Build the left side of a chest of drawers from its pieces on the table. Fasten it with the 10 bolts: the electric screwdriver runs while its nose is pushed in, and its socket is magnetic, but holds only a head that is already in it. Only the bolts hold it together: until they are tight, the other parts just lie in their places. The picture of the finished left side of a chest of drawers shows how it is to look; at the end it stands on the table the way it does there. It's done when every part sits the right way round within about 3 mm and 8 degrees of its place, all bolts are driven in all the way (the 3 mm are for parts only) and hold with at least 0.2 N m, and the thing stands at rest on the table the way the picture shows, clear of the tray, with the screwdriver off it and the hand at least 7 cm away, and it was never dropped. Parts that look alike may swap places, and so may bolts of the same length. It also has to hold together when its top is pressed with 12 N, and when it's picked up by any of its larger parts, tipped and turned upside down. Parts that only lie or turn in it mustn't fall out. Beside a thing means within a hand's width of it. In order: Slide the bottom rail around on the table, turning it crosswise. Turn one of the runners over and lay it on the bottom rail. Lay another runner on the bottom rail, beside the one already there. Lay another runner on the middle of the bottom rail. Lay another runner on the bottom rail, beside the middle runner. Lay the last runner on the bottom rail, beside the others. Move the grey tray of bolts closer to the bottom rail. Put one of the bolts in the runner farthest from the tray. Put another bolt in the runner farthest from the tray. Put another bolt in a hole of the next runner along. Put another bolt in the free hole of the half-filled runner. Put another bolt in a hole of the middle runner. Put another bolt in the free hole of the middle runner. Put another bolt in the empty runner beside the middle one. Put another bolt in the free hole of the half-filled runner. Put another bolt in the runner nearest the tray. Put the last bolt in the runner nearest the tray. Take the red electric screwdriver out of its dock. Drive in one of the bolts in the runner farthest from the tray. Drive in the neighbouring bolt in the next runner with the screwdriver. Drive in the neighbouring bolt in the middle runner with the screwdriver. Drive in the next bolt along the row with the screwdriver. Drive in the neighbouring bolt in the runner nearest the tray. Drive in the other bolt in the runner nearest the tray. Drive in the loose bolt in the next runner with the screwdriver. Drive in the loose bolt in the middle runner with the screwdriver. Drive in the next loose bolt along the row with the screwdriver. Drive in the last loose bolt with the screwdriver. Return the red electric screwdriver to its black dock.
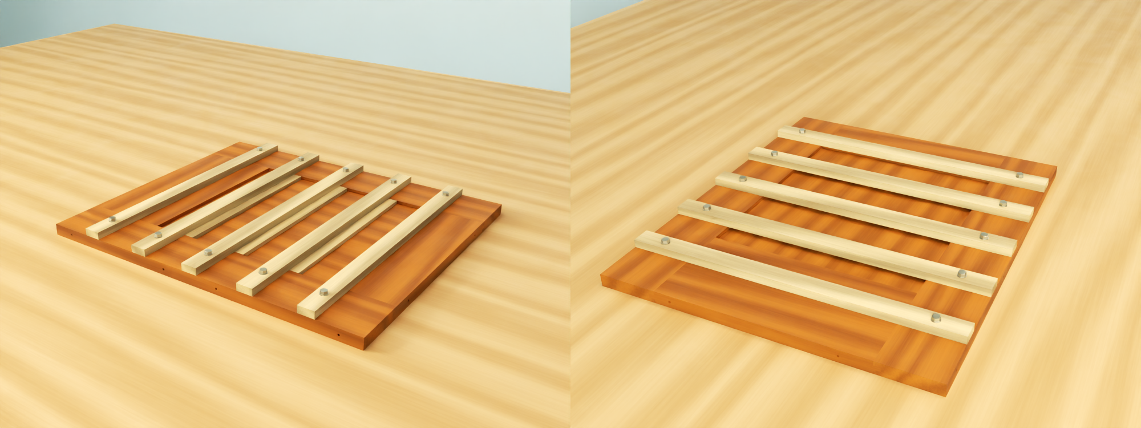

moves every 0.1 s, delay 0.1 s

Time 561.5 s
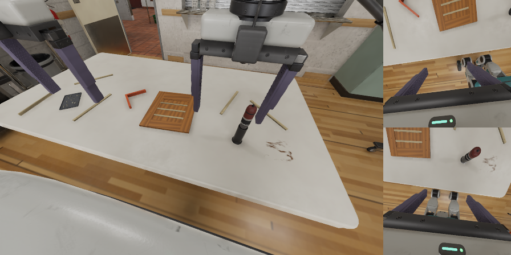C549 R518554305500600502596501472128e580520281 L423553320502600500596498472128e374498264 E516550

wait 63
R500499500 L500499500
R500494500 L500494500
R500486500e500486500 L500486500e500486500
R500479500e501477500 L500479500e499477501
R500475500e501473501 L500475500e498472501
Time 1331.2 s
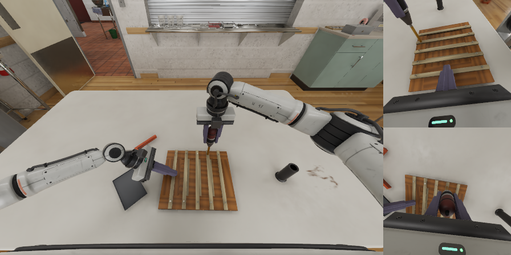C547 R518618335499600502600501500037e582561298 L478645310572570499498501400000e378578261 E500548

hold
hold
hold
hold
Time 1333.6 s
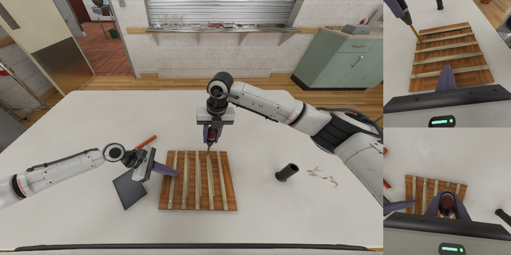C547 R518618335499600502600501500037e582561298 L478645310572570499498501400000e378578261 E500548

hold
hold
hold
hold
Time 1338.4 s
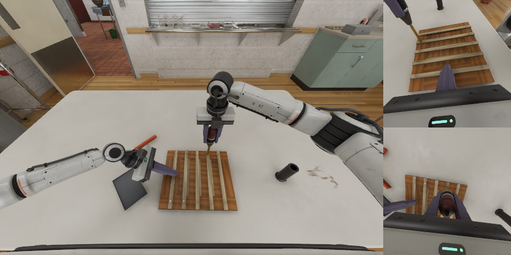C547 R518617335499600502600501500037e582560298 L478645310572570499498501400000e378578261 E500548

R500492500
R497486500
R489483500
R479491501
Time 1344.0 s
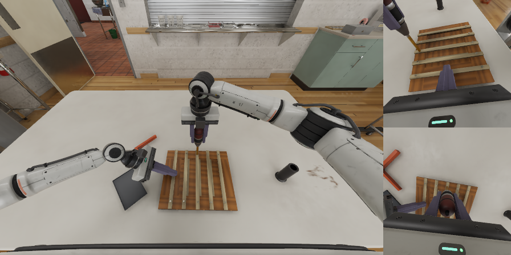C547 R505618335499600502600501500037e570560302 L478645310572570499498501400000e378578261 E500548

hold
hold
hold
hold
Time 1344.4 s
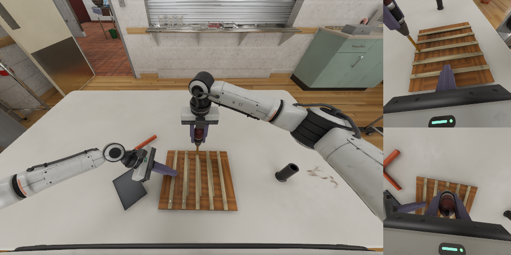C547 R505618335499600502600501500037e570560302 L478645310572570499498501400000e378578261 E500548

hold
hold
hold
hold
hold
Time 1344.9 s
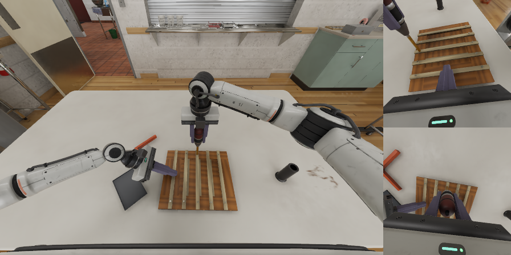C547 R505618335499600502600501500037e570560302 L478645310572570499498501400000e378578261 E500548

hold
hold
hold
hold
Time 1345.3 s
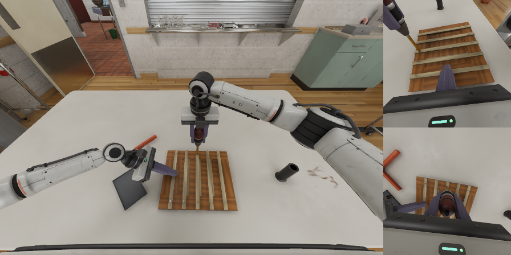C547 R505618335499600502600501500037e570560302 L478645310572570499498501400000e378578261 E500548

hold
hold
hold
hold
hold
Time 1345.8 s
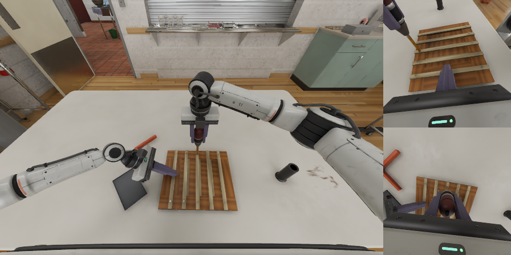C547 R505618335499600502600501500037e570560302 L478645310572570499498501400000e378578261 E500548

hold
hold
hold
hold
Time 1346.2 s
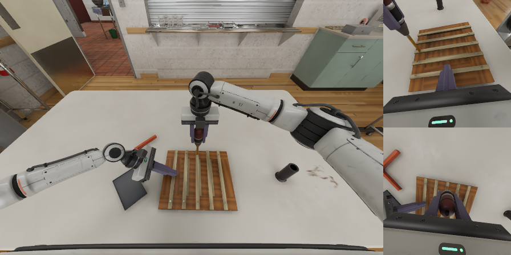C547 R505618335499600502600501500037e570560302 L478645310572570499498501400000e378578261 E500548

hold
hold
hold
hold
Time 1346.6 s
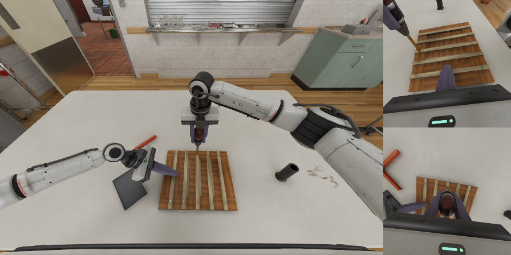C547 R505618335499600502600501500037e570560302 L478645310572570499498501400000e378578261 E500548

hold
hold
hold
hold
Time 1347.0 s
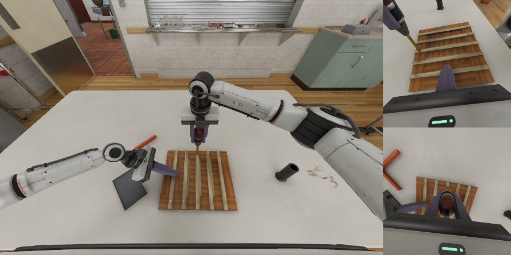C547 R505618335499600502600501500037e570560302 L478645310572570499498501400000e378578261 E500548

hold
hold
hold
hold
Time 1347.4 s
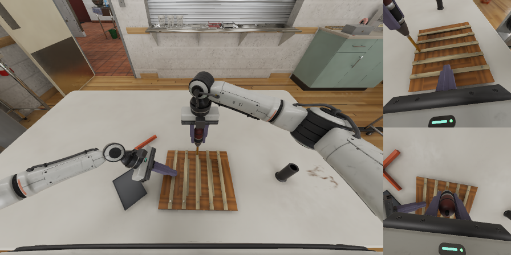C547 R505618335499600502600501500037e570560302 L478645310572570499498501400000e378578261 E500548

hold
hold
hold
hold
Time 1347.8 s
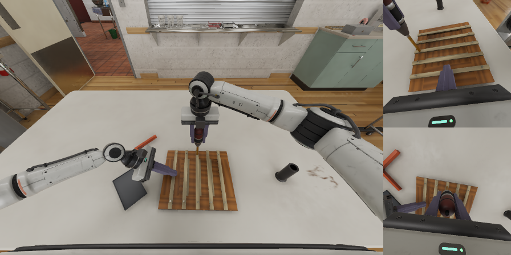C547 R505618335499600502600501500037e570560302 L478645310572570499498501400000e378578261 E500548

hold
hold
hold
hold
hold
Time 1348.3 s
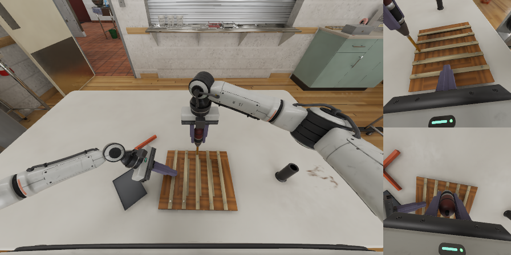C547 R505618335499600502600501500037e570560302 L478645310572570499498501400000e378578261 E500548

hold
hold
hold
hold
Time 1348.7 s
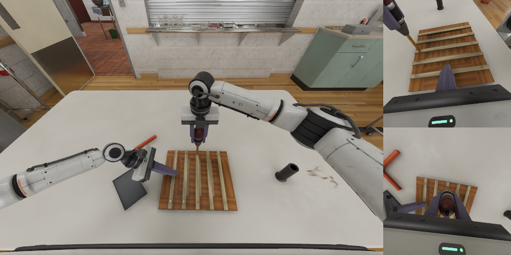C547 R505618335499600502600501500037e570560302 L478645310572570499498501400000e378578261 E500548

hold
hold
hold
hold
hold
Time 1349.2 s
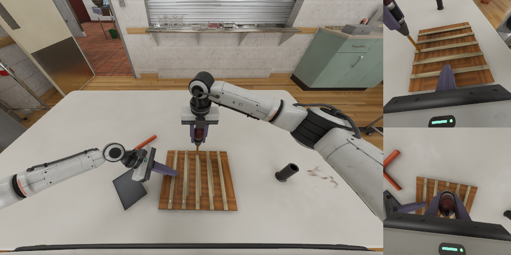C547 R505618335499600502600501500037e570560302 L478645310572570499498501400000e378578261 E500548

hold
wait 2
R501504500
R501502500
R501498500
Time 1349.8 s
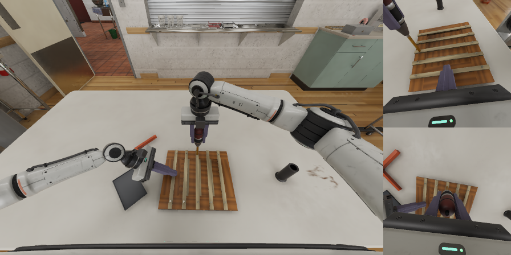C547 R505618335499600502600501500037e570560302 L478645310572570499498501400000e378578261 E500548

R500494500
R498489500
R494484500
R484488500
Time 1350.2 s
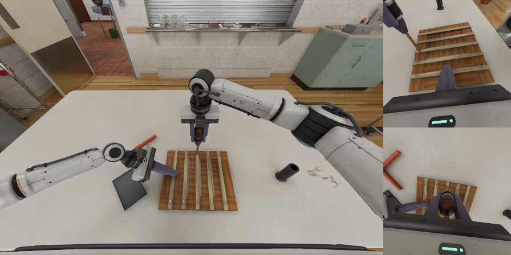C547 R505615335499600501600501500037e570558302 L478645310572570499498500400000e377578261 E500548

R476495501
R473499502
R476502501
R485504501
